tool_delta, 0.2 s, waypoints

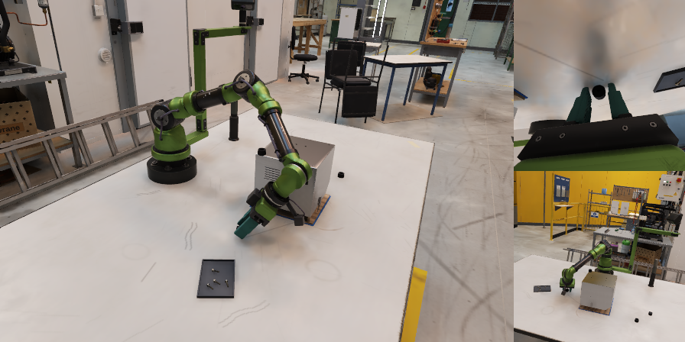R -13 542 746, -57 81 8, -15 0 -99, 33. Camera 563, 2 45 90, 100 -5 0

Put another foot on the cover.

R493499500500556500500
